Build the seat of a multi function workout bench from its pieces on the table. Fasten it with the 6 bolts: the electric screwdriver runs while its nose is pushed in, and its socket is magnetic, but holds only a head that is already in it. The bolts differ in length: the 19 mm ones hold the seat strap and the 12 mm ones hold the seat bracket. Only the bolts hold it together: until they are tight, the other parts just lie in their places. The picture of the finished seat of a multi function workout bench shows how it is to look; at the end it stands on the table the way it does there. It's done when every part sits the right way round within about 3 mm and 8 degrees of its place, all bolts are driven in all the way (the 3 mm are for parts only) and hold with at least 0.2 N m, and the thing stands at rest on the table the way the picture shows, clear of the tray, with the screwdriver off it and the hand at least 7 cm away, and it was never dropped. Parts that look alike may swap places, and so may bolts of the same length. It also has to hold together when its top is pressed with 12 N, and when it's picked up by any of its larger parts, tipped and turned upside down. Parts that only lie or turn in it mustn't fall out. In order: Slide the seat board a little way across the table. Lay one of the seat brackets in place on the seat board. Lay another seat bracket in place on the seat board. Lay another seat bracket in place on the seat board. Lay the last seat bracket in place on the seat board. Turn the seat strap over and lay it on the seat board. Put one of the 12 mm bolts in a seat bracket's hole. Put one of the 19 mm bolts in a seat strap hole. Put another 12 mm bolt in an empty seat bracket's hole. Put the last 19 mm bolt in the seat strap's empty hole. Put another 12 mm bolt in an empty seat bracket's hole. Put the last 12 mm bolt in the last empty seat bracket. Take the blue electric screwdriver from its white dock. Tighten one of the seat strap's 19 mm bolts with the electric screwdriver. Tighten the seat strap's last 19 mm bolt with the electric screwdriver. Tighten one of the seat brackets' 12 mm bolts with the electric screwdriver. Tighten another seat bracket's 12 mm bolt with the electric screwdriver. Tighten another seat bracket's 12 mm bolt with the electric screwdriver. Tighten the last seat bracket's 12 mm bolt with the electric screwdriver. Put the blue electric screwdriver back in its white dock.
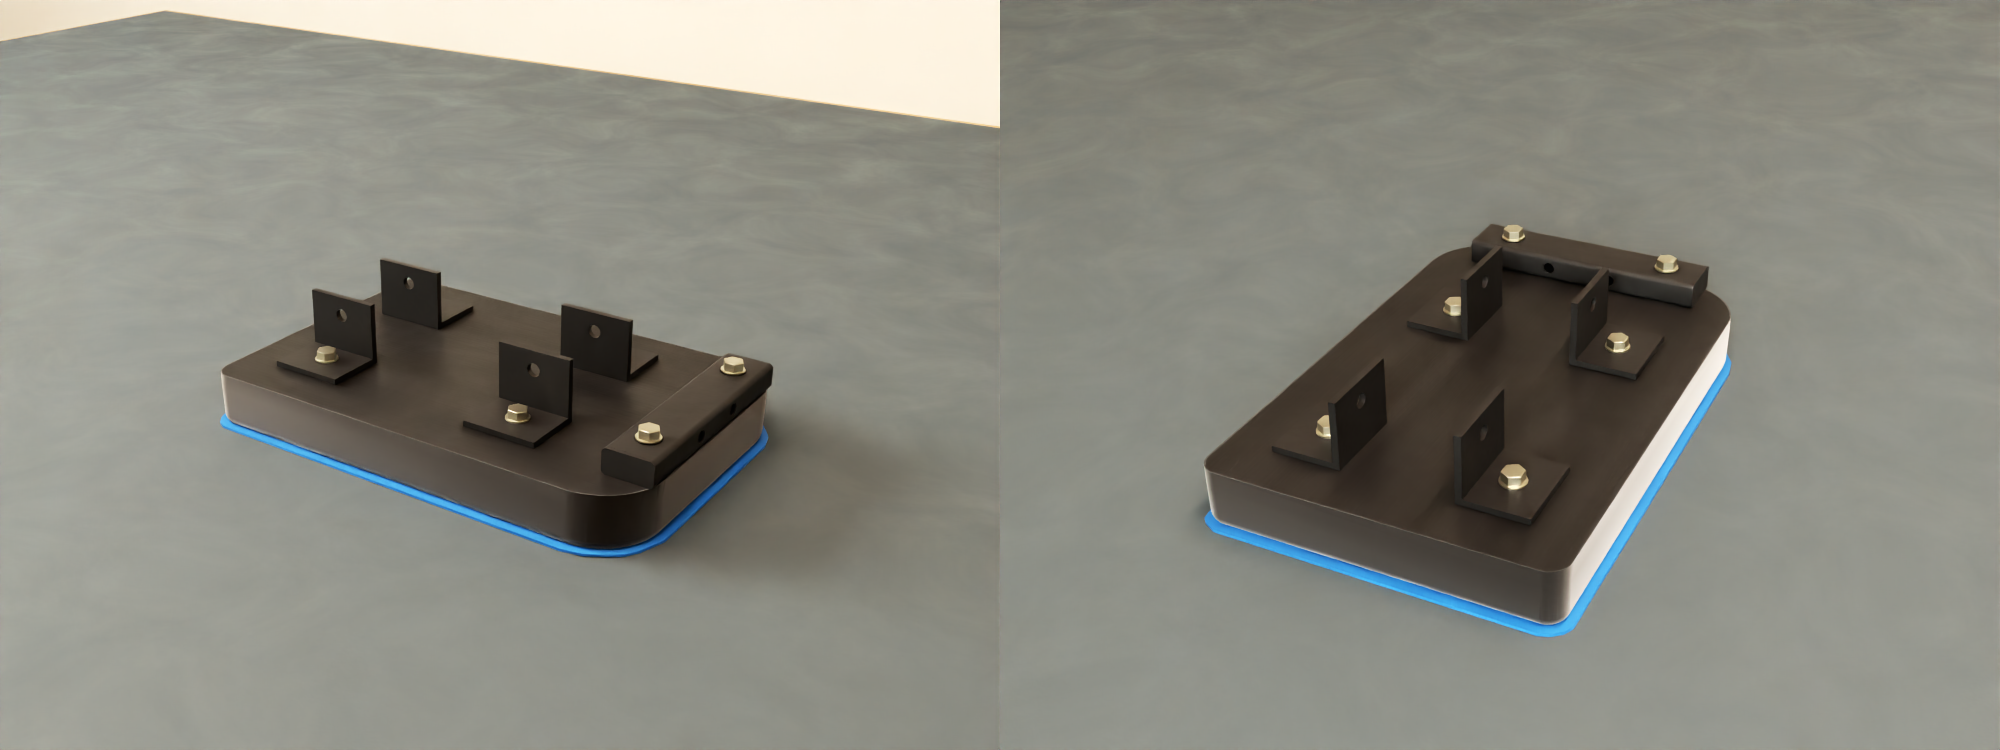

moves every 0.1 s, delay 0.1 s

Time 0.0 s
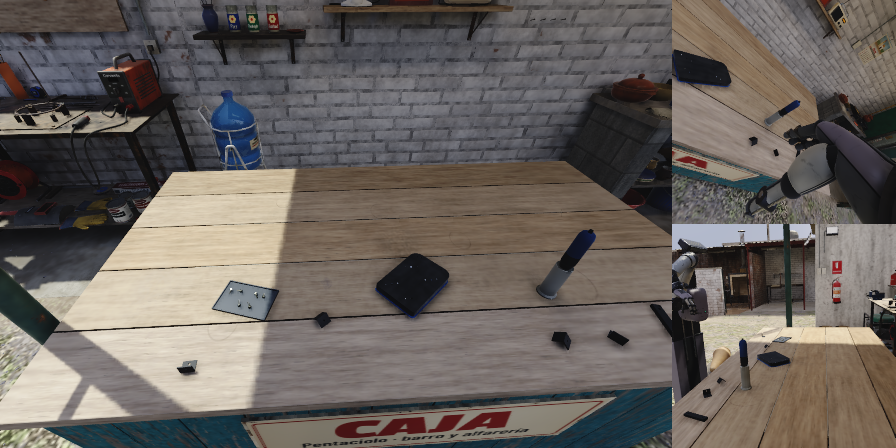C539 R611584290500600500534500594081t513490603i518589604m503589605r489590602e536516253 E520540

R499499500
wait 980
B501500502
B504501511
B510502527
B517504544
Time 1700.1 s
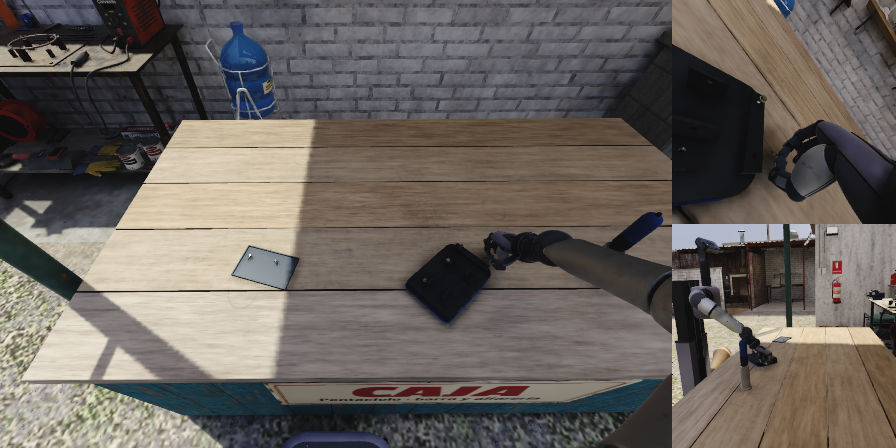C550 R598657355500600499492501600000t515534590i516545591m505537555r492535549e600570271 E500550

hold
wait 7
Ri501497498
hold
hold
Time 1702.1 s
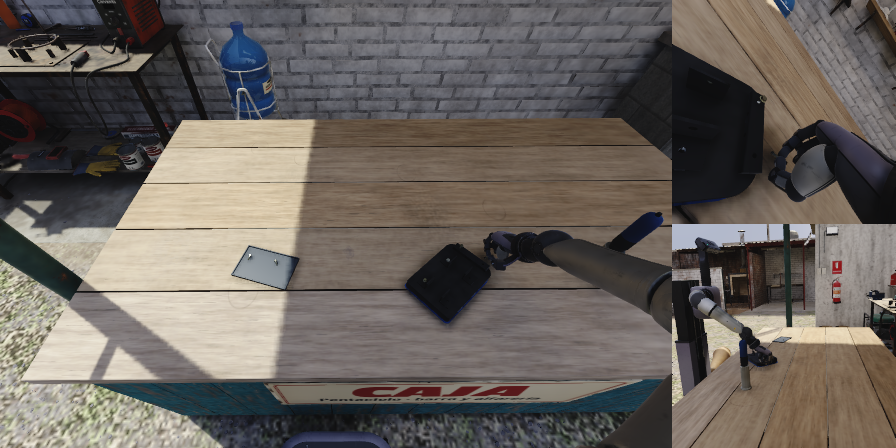C550 R598657355500600499492501600000t515533590i516545591m505537555r492535549e600570271 E500550

hold
hold
hold
hold
hold
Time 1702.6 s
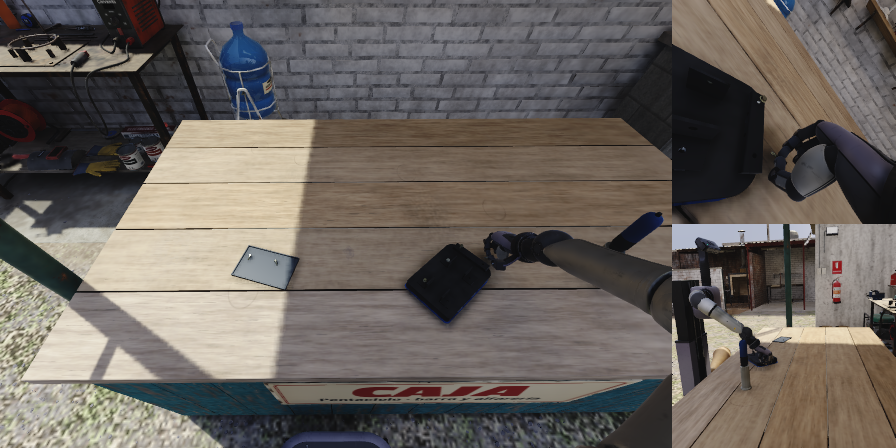C550 R598657355500600499492501600000t515534590i516545591m505537555r492535549e600570271 E500550

hold
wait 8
R497495499500503497500
R496488497500507494500e494475507
R494482496500512491500
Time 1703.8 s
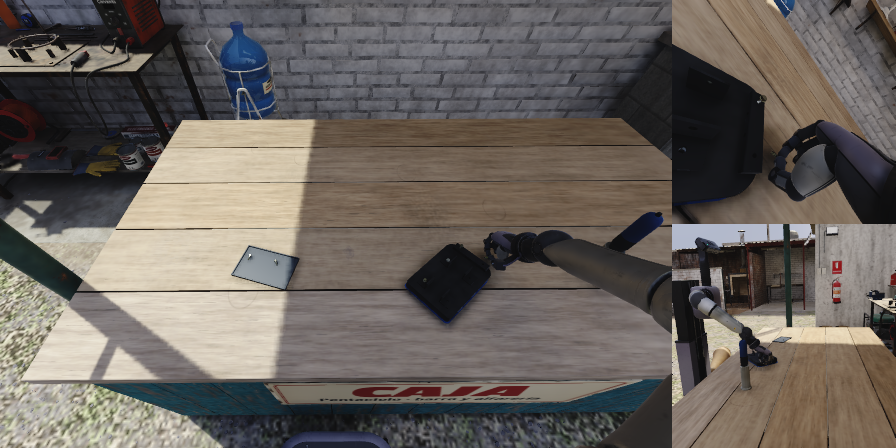C550 R598657355501600499493501600000t515534590i516545591m505537555r492535549e600570271 E500550

R494481494500515489500
R493483494500518488500
R493486495500519487500
R493489496499520486500
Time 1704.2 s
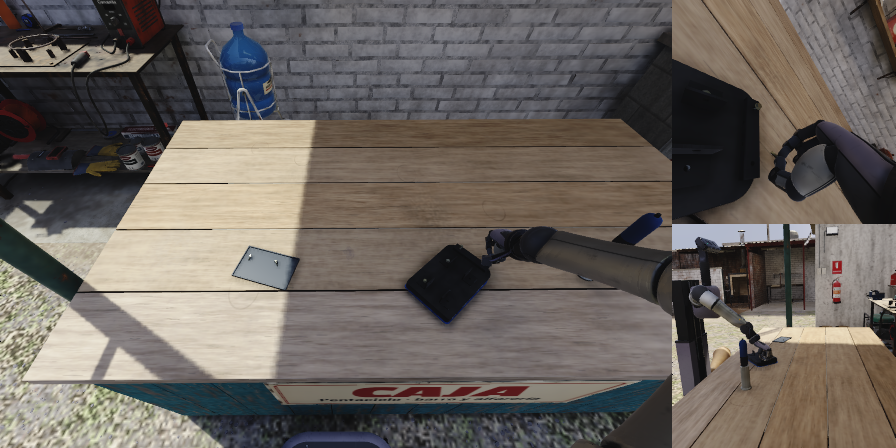C550 R596652353513599497510501599000t515533590i516545591m505537555r492535549e598562272 E500550

R492492496498519486500t500502499
R492494495497519486500
R493497495496519487500
R493498495495519487500
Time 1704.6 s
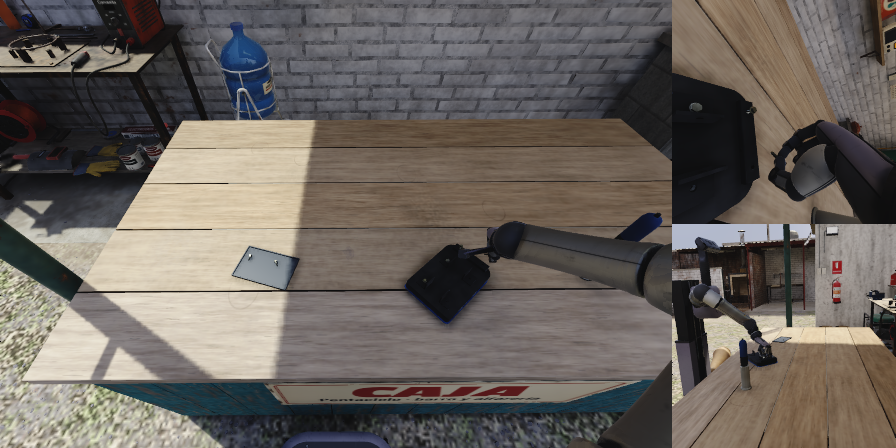C550 R595649351526596492529500596000t515533590i516545591m505537555r492535549e596560275 E500550

R494500495494519487500
R493500494493519488500
R493500494492519488500
R493498495492519489500
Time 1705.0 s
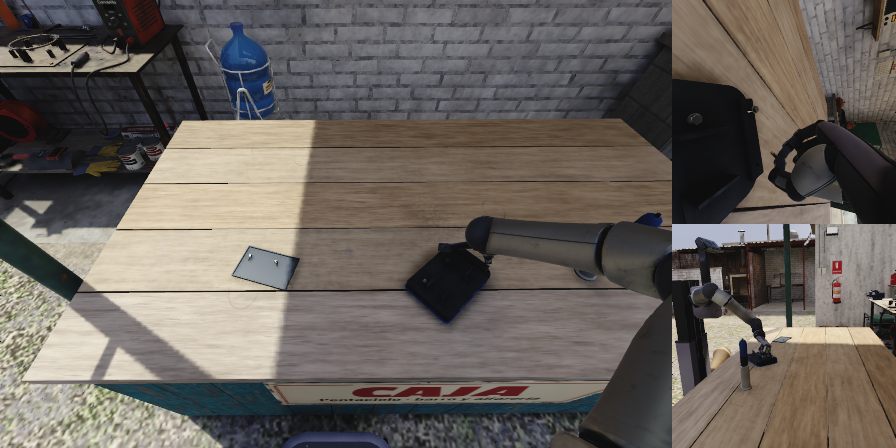C550 R593649349536591480549500587000t515533590i516545591m505537555r492535549e588559284 E500550

R494497495492518489500
R494496496493516491500
R495496496494513493500
R496496497495510495500
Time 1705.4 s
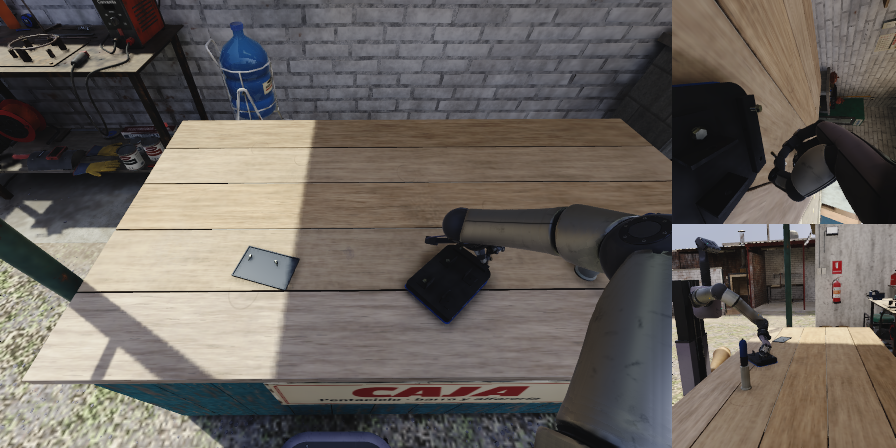C550 R592648347541584464566500575000t515533590i516545591m505537555r492535549e580561291 E500550

R497496498496508496500
R498497499497506497500
R498497499497504497500
R499498499498503498500
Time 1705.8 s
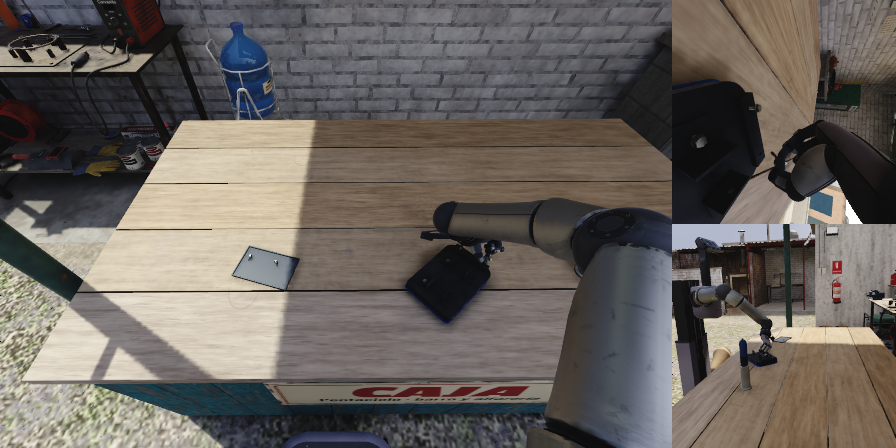C550 R591647346541580455574500567000t515533590i516545591m505537555r492535549e575562295 E500550

hold
hold
hold
hold
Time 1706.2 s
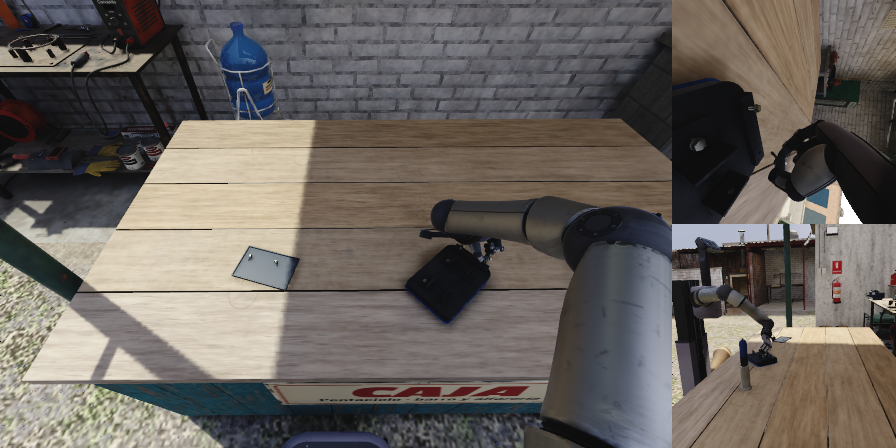C550 R591647346541578453575500566000t515533590i516545591m505537555r492535549e574563296 E500550

hold
Ri500498499
hold
hold
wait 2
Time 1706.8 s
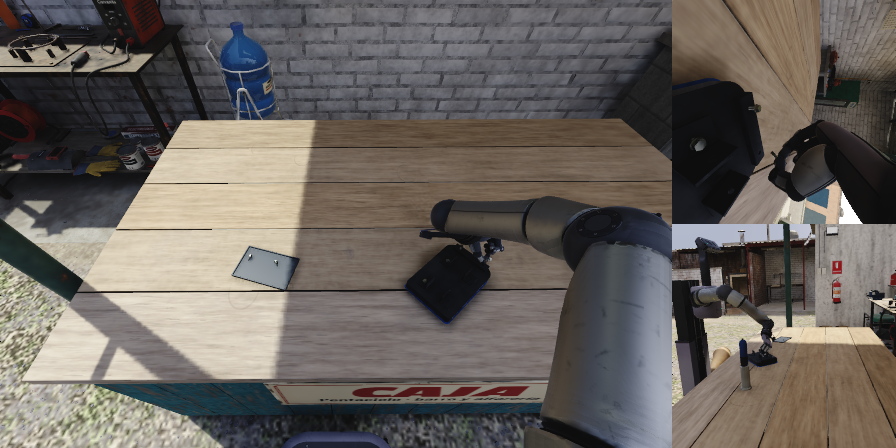C550 R591647346541578453575500566000t515533590i516545591m505537555r492535549e574563296 E500550

Rt500503498
hold
hold
hold
hold
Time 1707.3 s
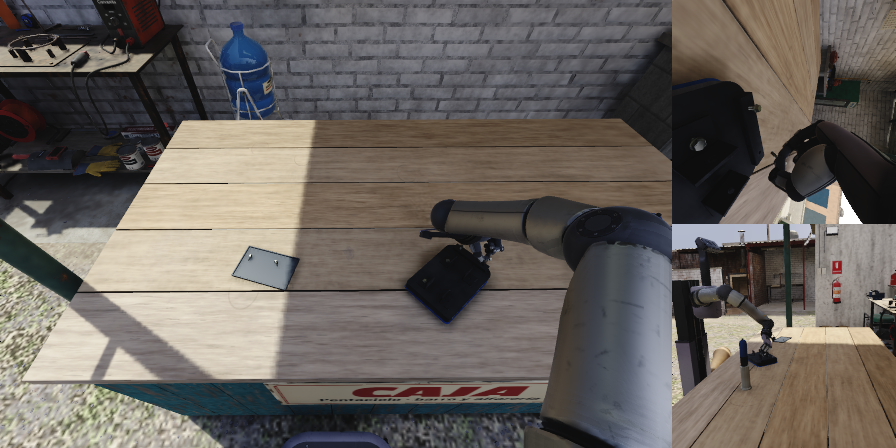C550 R591647346541578453575500566000t515533590i516545591m505537555r492535549e574563296 E500550

hold
hold
hold
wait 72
Ri500499500
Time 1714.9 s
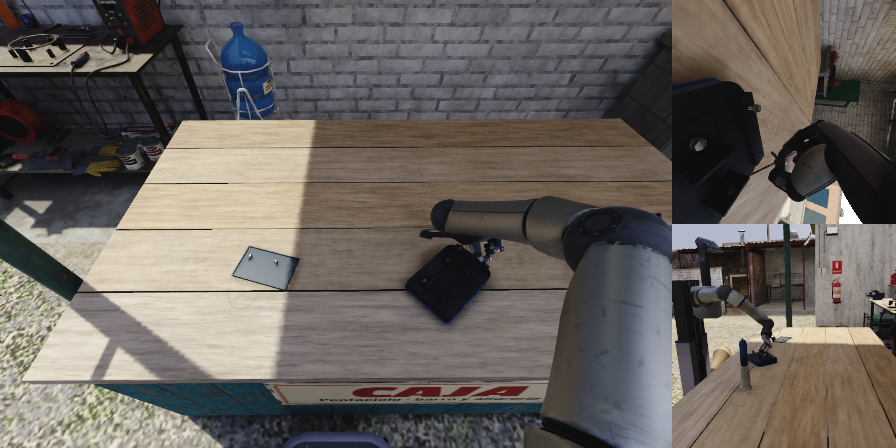C550 R591647346541578453575500566000t515533590i516545591m505537555r492535549e574563296 E500550

hold
hold
Ri500498499
Rt501504498
